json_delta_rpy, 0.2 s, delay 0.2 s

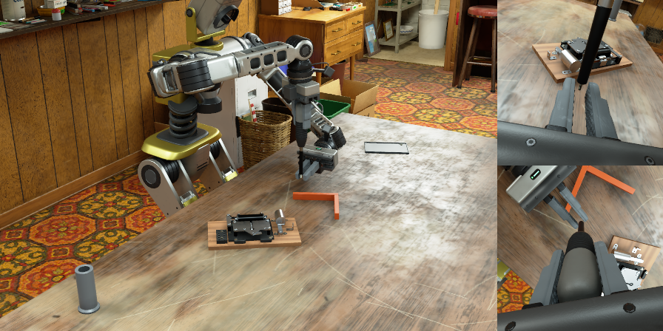R 453 -139 251, 3 6 -100, 90 -44 0, 32. L 452 -129 90, 0 -98 -22, -100 0 0, 13. Base. Camera 1278 -1694 853, -50 78 -38, 84 53 -2

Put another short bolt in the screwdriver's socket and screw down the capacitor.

{"right": {"position": {"x": 0.4, "y": -2.2, "z": 0.7}, "grip": 0.00}, "left": {"position": {"x": 1.0, "y": 21.5, "z": 2.4}, "rotation": {"roll": 1.5, "pitch": 0.6, "yaw": 0.0}, "grip": 0.17}}
